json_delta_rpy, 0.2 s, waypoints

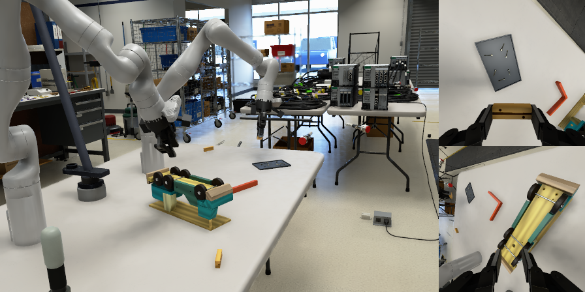R 393 -65 233, 0 57 -82, 19 -80 -56, 34. L 472 569 143, 0 -40 -92, 39 -85 36, 58. Camera 989 -1062 509, -39 89 -24, 92 39 -4

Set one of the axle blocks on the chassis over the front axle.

{"right": {"position": {"x": 7.9, "y": -5.0, "z": 8.7}, "rotation": {"roll": 7.0, "pitch": -3.8, "yaw": 4.5}, "grip": 0.41}, "left": {"position": {"x": 0.5, "y": -39.2, "z": 15.2}, "rotation": {"roll": -6.1, "pitch": 0.3, "yaw": 0.5}, "grip": 0.56}}
